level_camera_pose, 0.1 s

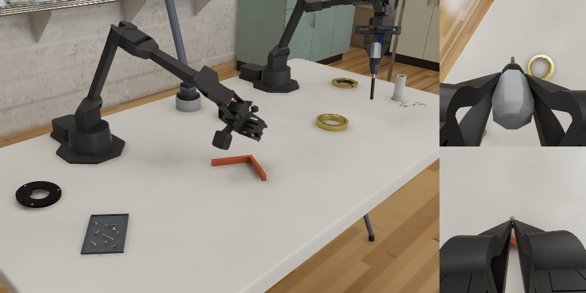R 125 618 1282, 49 78 38, 68 -7 -73, 2. L 545 441 1583, -2 95 -32, -97 5 23, 33. Camera 703, 1 45 89, 100 -2 0
R531654570549578538568493427002 L636610646498595468403505523033

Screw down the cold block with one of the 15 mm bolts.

R535653580550575543569495428000 L628611641495594466406507534029
